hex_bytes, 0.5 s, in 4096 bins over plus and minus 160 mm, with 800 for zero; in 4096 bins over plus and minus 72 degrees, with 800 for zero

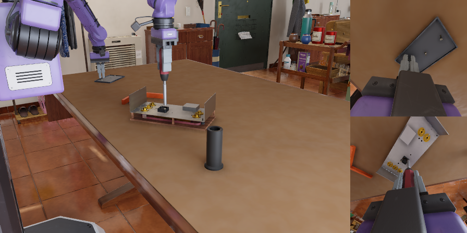R -39 205 1015, 0 100 0, 44 1 -90, 28. L -391 366 1614, -1 100 3, 98 0 20, 7. Base. Camera 1155, -1 35 94, 100 2 0

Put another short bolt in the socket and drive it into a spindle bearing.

800800800800800800FFF7FF7F98888027FF7F0E95800800800
